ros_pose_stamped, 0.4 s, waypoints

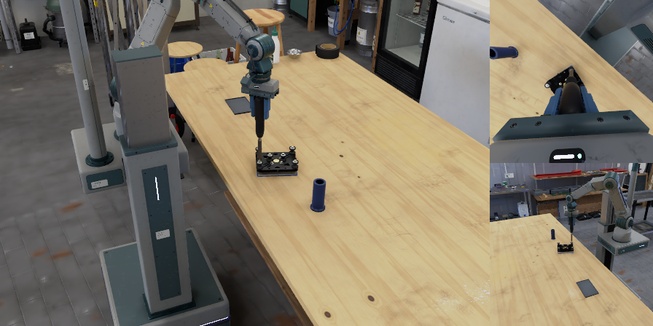R -179 -365 238, 0 0 -100, 74 68 0, 35. Base. Camera -1564 210 1006, 79 -30 -54, -36 -93 -1
pose: {position: {x: -0.1787, y: -0.3647, z: 0.2382}, orientation: {x: -0.401, y: -0.916, z: 0.000, w: 0.001}}
gripper: {position: 0.0346}
base: {forward: 0.0000, left: 0.0000, turn_left: 0.000}

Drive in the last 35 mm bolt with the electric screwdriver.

pose: {position: {x: -0.1780, y: -0.3630, z: 0.2299}, orientation: {x: -0.408, y: -0.913, z: 0.001, w: 0.003}}
gripper: {position: 0.0246}
base: {forward: -0.0001, left: -0.0003, turn_left: 0.000}
